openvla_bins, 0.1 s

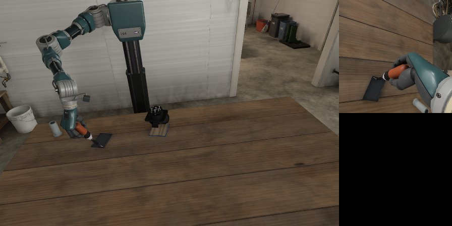R -418 88 996, 20 54 82, -30 83 -47, 26, tips 14 24 124, 24 65 125, 6 65 126, -10 43 56, -22 42 51. Base. Camera 761, -6 -83 -56

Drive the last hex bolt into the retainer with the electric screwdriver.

123 131 128 134 140 133 29 128 128 128 128 128 128 128 128 128 128 128 128 128 128 128 128 128 128
